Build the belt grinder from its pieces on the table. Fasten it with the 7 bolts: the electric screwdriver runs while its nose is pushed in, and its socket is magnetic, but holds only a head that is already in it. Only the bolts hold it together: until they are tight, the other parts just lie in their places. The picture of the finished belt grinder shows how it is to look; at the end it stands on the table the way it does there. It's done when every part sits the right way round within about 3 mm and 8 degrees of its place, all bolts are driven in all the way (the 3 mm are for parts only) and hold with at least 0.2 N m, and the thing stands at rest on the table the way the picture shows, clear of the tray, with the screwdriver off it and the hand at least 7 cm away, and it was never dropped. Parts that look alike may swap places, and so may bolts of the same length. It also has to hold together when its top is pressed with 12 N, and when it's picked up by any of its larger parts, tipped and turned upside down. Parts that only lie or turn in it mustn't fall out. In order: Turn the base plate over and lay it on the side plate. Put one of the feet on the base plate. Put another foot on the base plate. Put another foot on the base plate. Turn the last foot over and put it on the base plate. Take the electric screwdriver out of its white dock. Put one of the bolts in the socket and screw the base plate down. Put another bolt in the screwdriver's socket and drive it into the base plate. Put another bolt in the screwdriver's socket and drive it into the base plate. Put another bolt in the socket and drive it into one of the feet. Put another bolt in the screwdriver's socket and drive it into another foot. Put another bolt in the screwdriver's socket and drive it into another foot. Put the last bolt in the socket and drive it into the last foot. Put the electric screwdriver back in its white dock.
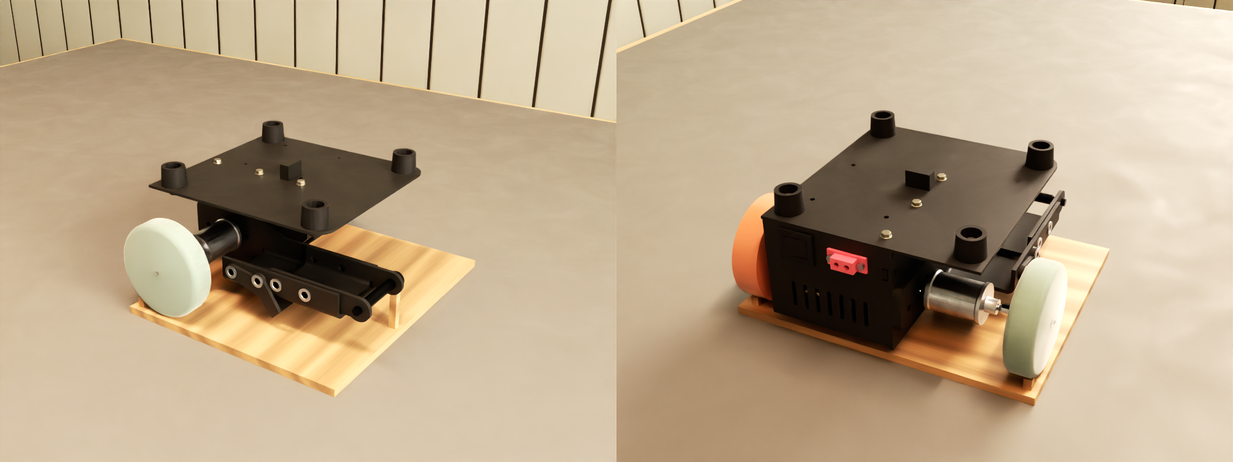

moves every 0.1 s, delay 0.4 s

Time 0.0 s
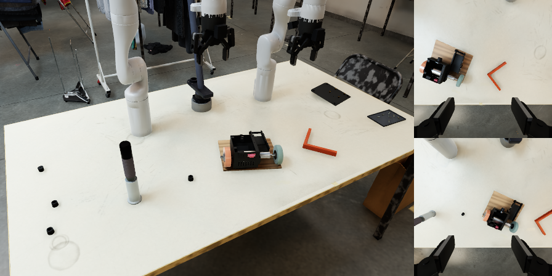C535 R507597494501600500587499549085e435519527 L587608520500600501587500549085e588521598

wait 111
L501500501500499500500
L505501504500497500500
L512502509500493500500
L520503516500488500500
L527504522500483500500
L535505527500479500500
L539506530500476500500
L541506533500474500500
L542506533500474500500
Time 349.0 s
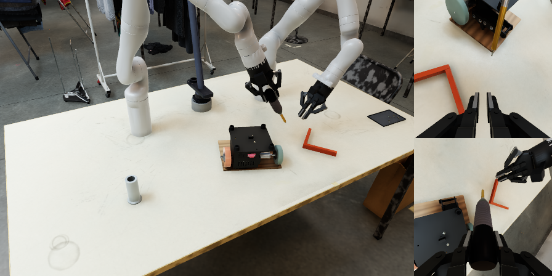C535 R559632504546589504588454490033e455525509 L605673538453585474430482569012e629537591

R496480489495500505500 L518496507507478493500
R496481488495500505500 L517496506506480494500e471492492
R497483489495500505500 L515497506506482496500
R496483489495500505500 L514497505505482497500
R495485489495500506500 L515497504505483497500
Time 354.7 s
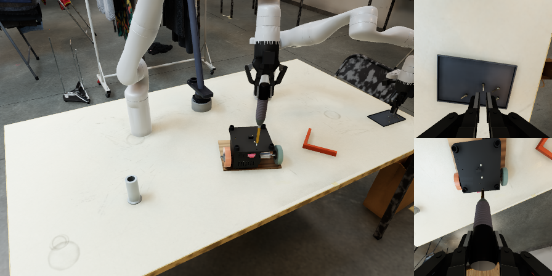C535 R547614475501594466600499500033e470529512 L719685569499600502583500556010e646581552

hold
hold
hold
hold
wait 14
L500501500
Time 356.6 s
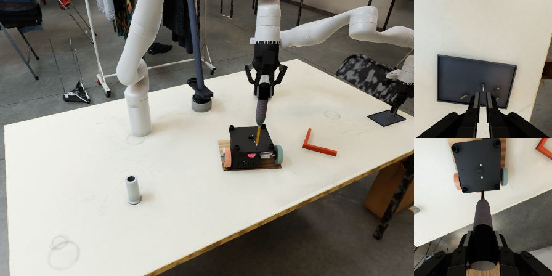C535 R547614475501594466600499500033e470529512 L719685569499600502583500556010e646581552

L500502500500502500500
L500504500500504500500
L500505500500505500500
L500506499500505500500
L500506499500505500500
L500506499500505500500
L500505500500505500500
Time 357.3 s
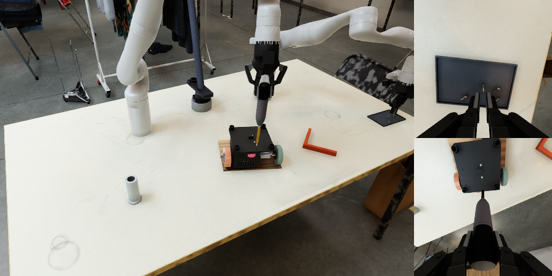C535 R547614475501594466600499500033e470529512 L719686569499600502585500553010e646581552

L500505500500504500500
L500505500500503500500
L500504500
L500504500
L500504500
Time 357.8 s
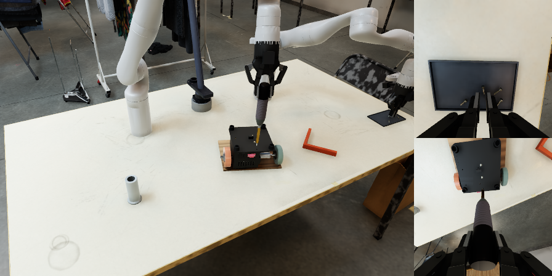C535 R547614475501594466600499500033e470529512 L719689568499600502589500545010e647582552

L500505499
L500504499
L500504500
L500505500
L500500500
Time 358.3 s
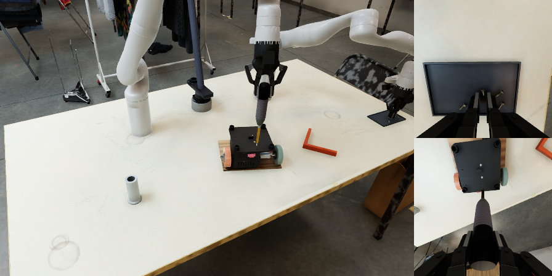C535 R547614475501594466600499500033e470529512 L719691568499600502590500543010e647583552

hold
hold
hold
hold
hold
hold
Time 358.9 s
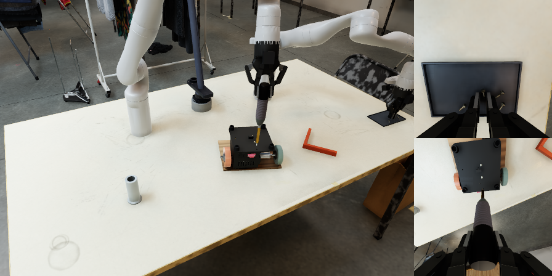C535 R547614475501594466600499500033e470529512 L719692568499600502590500543010e648584552

hold
hold
hold
L500501500500500500490
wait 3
L500498500
hold
L500501500
L500502500
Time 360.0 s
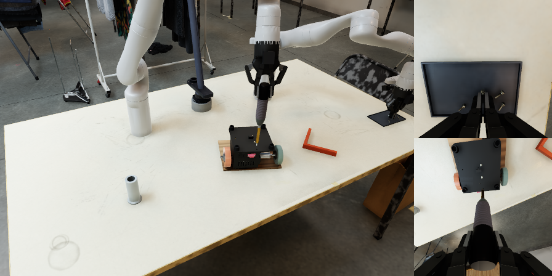C535 R547614475501594466600499500033e470529512 L719692568499600502590500543002e648584552

hold
hold
hold
hold
hold
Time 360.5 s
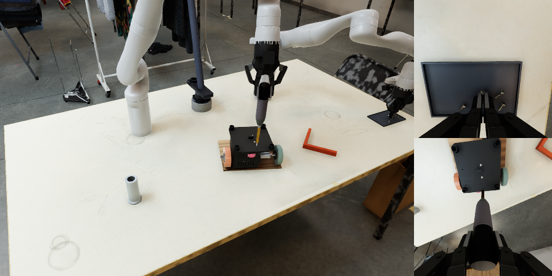C535 R547614475501594466600499500033e470529512 L719692568499600502590500543002e647584552

hold
hold
hold
hold
hold
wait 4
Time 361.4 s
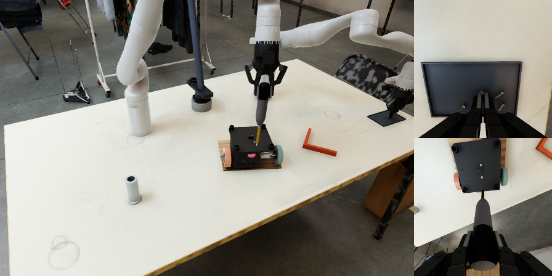C535 R547614475501594466600499500033e470529512 L719692568499600502590500543002e648584552

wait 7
R500500500
R500501500
R500503500
R500504499
R500504499
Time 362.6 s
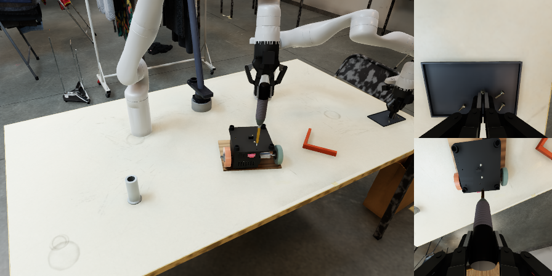C535 R547614475501594466600499500033e470529512 L719692568499600502590500543002e648584552

R500503499
R501503500
R501503500
R501502500
R500501500
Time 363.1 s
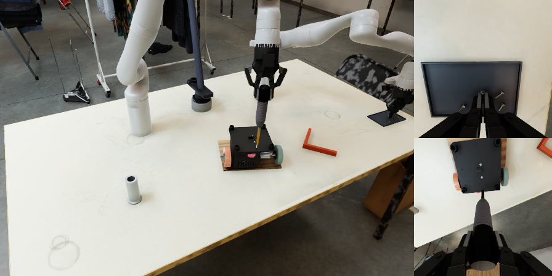C535 R547617475500594466600499500033e470529512 L719692568499600501590500543002e648584552

R500502500
R500503500
R500503500
R500503500
R501503500
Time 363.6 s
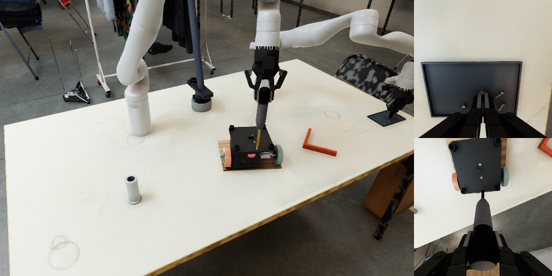C535 R547618474501594466600499500033e471530511 L719692568499600501590500543002e648584552

R501503500
hold
R500499500 L500500500
hold
hold
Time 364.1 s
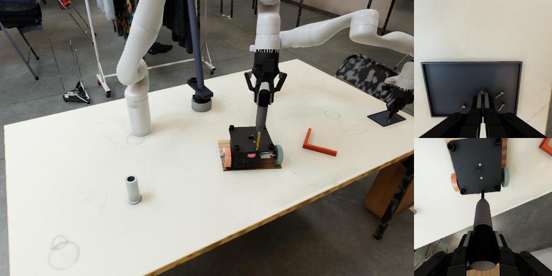C535 R548620474500594466600499500033e471530511 L719692568499600501590500543002e648584552

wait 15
R500500500
R500503500
R500506500
R500509500
R500508500
R500507500
hold
hold
R500507500
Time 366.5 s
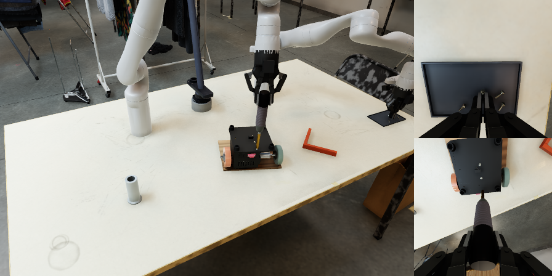C535 R548621474500594466600499500033e472530511 L719692568499600502590500543002e648584552

hold
hold
R500506500
hold
hold
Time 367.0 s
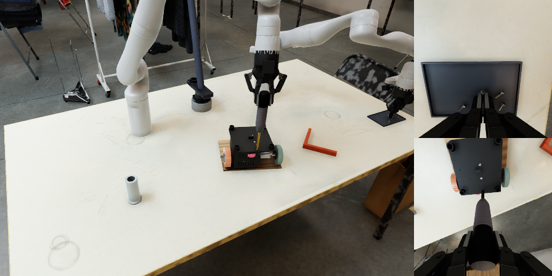C535 R548621474500594466600500500033e472530511 L719692568499600502590500543002e648584552

R500507500
hold
hold
hold
hold
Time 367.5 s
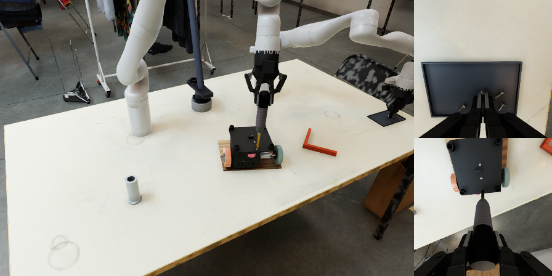C535 R548621474500594466600500500033e472530511 L719692568499600502590500543002e648584552

hold
R500507500
hold
R500507500
hold
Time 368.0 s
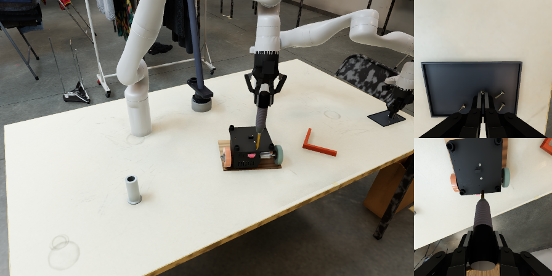C535 R548622474500594466600500500033e472530511 L719692568499600502590500543002e648584552

hold
R500507500
hold
hold
hold
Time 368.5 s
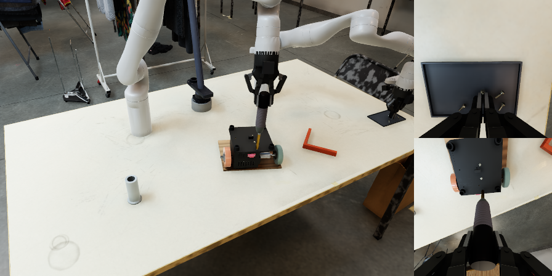C535 R548622474500594466600500500033e472530511 L719692568499600502590500543002e648584552

Re499501493
hold
hold
hold
hold
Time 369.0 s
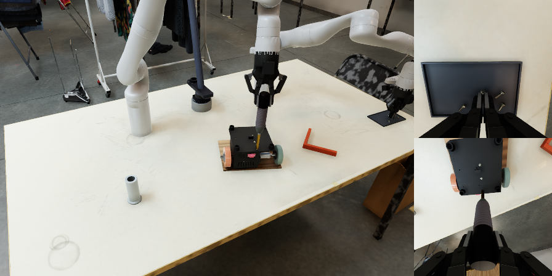C535 R548622474500594466600500500033e472530511 L719692568499600502590500543002e648584552

R500506500
hold
R499507500
hold
hold
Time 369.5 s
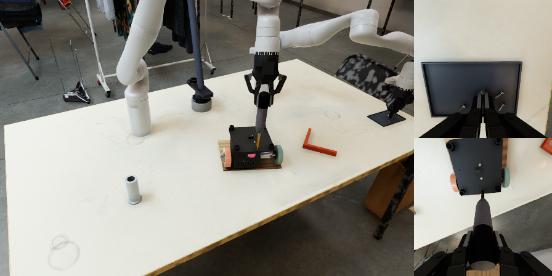C535 R548622474500594466600499500033e472530509 L719692568499600502590500543002e648584552

hold
hold
hold
hold
hold
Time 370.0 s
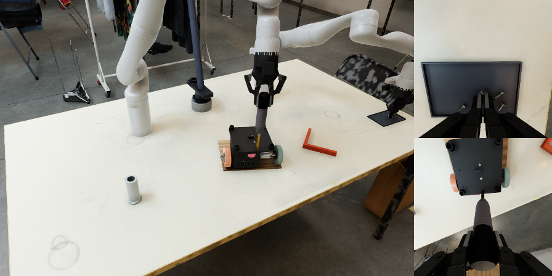C535 R548622474500594466600499500033e472530509 L719692568499600502590500543002e648584552

hold
hold
R500507500
R500507500
hold
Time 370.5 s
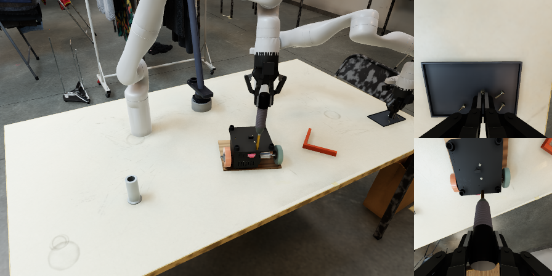C535 R548623474501594465600500501033e472530509 L719692568499600502590500543002e648584552

hold
hold
hold
hold
hold
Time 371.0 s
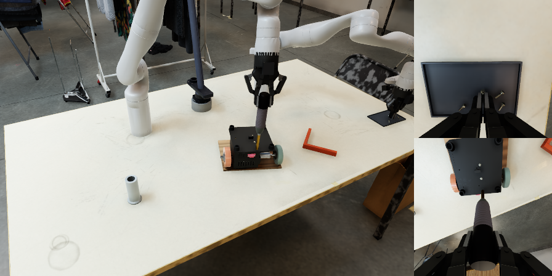C535 R548623474500594466600500500033e472530509 L719692568499600502590500543002e648584552

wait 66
R499505500 L500498500
R499504500 L500495500
R499501500 L499491499500502500500
R500497500 L496489498500506500500
R500492500 L492488496500513500500
R500487501 L489487494500519500500
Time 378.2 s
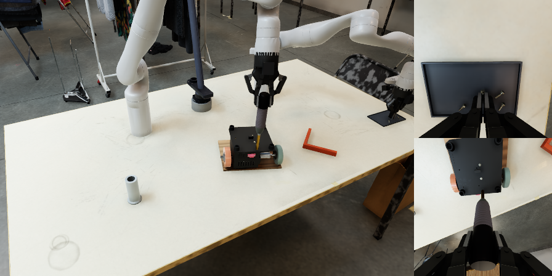C535 R548623474500594466600499500033e472530509 L719692568499600502590500543002e648584552

R500480502501500499500 L486488492500524500500
R501480504502500497500 L483490491500527500500
R502486507503500496500 L481493490500528500500
R503490511504500494500 L481492490500529500500
R504495513505500494500 L481493492501530500500
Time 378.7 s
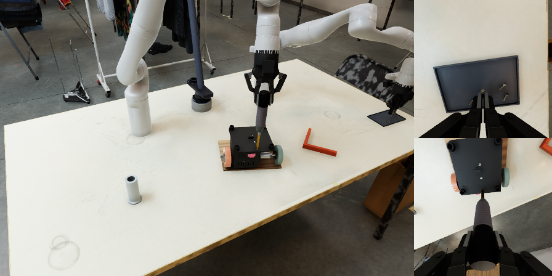C535 R548620474501594466600499500033e471530509 L717686567500600501596500527002e644578552

R503498512506500493500 L481493491501530500500e485484499
R504499514506500493500 L481492491500530500500
R503499514506500493500 L481492492500531501500
R503500514506500493500 L481492493500531500500
R503501513506500492500 L480493492500532500500
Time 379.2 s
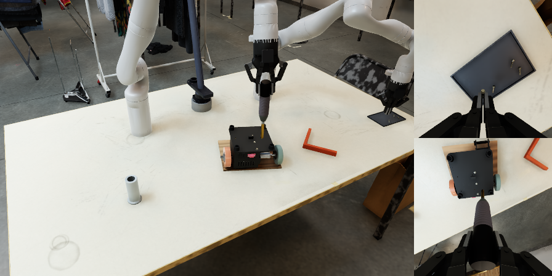C535 R549614478508595471600491499033e466528511 L707682562500600502597500476002e636568552

R504502515507500493500 L481493491500532500500e485483505
R504502514506501493500 L482493492500532500500
R503505514506500493500 L481493494500532500500
R503508515506500492500 L481492494500533500500
R504511514506500492500 L481491493500534500500
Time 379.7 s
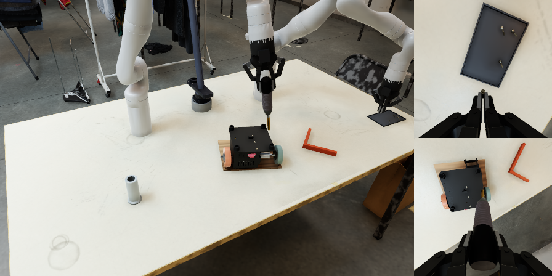C535 R551614486522596483597477498033e457524512 L696678557501600501564501423002e627556555

R504514514506500493500 L481492493500535501500
R504515514506500493500 L482492494500535500500
R505516514507500493500 L482492494500535500500
R504517513507500492500 L482491493500536500500e489487511
R504518514506500492500 L482490493500536500500
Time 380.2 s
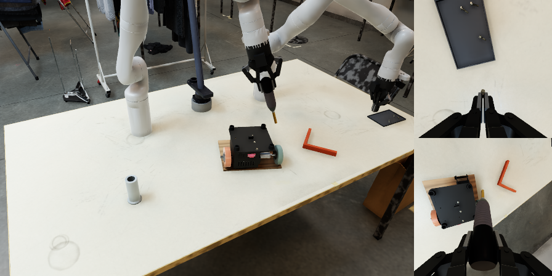C535 R553618493533594492594466494033e452523512 L687674554501600501515501401002e622549559

R504518515505500493500 L481491492500536501500
R505516514505500494500 L482490492500536501500
R505515513505500495500 L483491492500536500500
R507514511 L484491491500536500500
R508513510502500498500 L484492490500536500500
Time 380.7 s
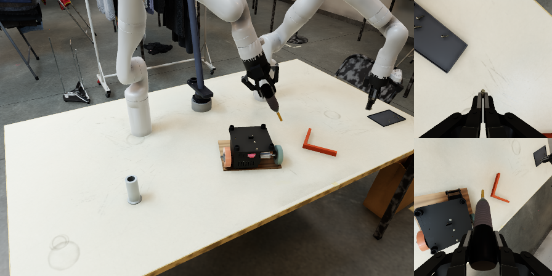C535 R555628500546589501589455490033e450523510 L677670551501600500452501413002e617541566

R507510507 L484491489500536501500
R505508505 L483491489500536501500
R503505505 L484492489500536500500
R501503503 L483493489498535500500
L481495491497532502500e496494511
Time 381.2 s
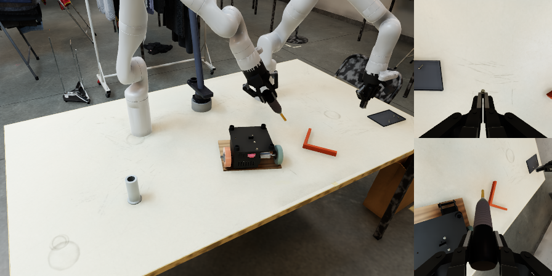C535 R559636506552585507585449487033e453525506 L668665546501600500408501461002e613536573

R501499500 L477498492495528503500
L473501493492524505500
R500499500501500499500 L470504494490520508500
L467506495488517510500
R500499500 L464510496488514512500
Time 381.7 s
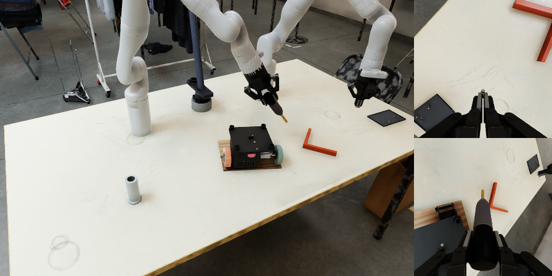C535 R560639508552585507585449486033e455526506 L659661541499600498403500524002e610532579

L463512498487512514500
L462513497487511516500
L459514497487511518500
L455514496487511520500
L453515496487511522500
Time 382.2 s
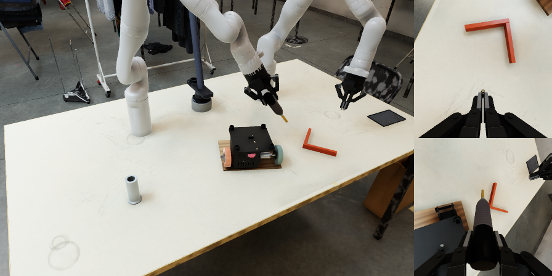C535 R560639508553585507585449486033e455526505 L643664538483597484418495557002e614530587

L454515495488511523500
L454515495489512524500e554548495
L455515494490511523500
L455515494492509521500
L461514494494506517500
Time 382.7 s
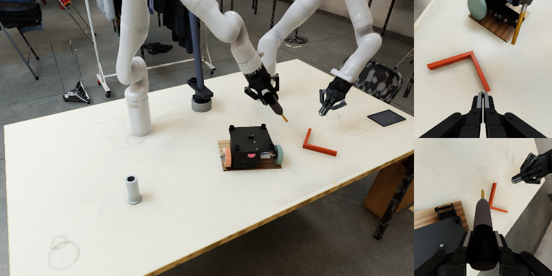C535 R560639508553585507585449486033e455526505 L621670536449581471436486575002e633540593

L468512495497504512500
L477510496498502507500
L486507497
L493504498
hold
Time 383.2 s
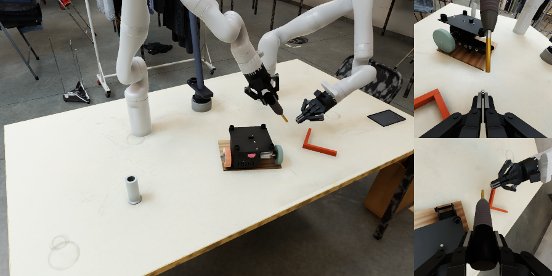C535 R560639508553585507585449486033e455526505 L598678534419551473457479588002e657565589

hold
hold
hold
L500500501500501500500
hold
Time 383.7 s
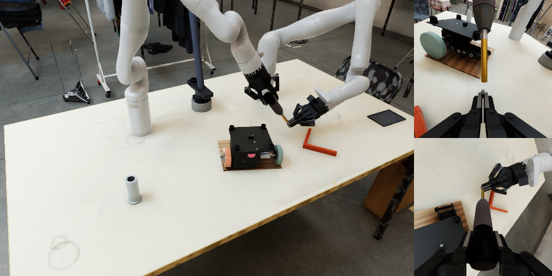C535 R560639508553585507585449486033e455526505 L590681532415546473460478589002e661572586

L500500500
hold
hold
hold
hold
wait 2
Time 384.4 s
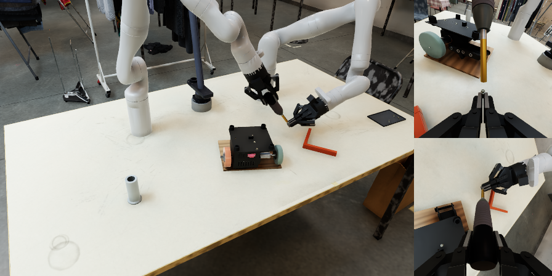C535 R560639508553585507585449486033e455526505 L590681533415546474461478589002e661572586

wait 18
R501501501
R502504502
R502505503
R503504502
R503503502
R502502501
R502500502
R502500502 L500499500
R502500502 L500498500501500498500
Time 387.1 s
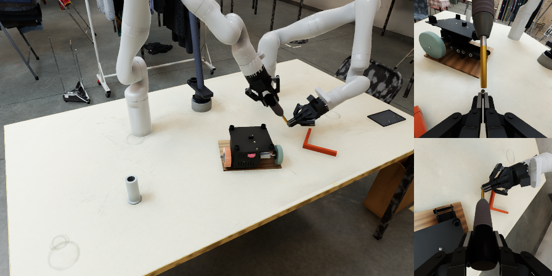C535 R561641509552585507585449486033e457526505 L590681533415546474461478589002e661572586

R502499501 L501498500503501494500
L501497500505503489500
L501497500507504486500
R500501501 L501497500507505484500
R500502501 L501497499507504484500
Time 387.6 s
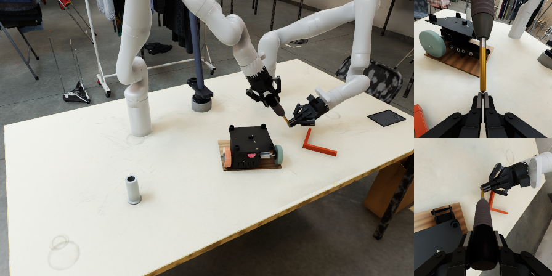C535 R562641509553584507584448486033e458527505 L591681533416548474460478589002e660571586

R501503501 L501497499505503488500
R502505503 L500497499503502494500
R503506504
R504505504
R504503503 L498498499500500500500
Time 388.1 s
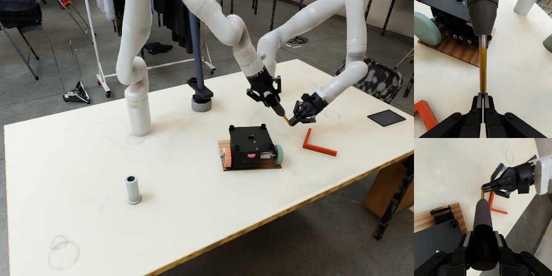C535 R563642509553584507584448486033e458527505 L592680533431571486460478589002e643554578

R503501503
R499500502
R496500500
R496500500
hold
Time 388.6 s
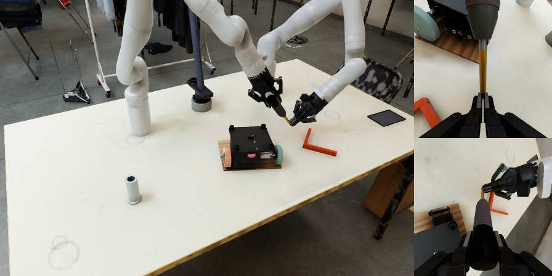C535 R564642510552585507585449486033e460527505 L592680533434574489460478589002e638550576

hold
hold
hold
hold
hold
hold
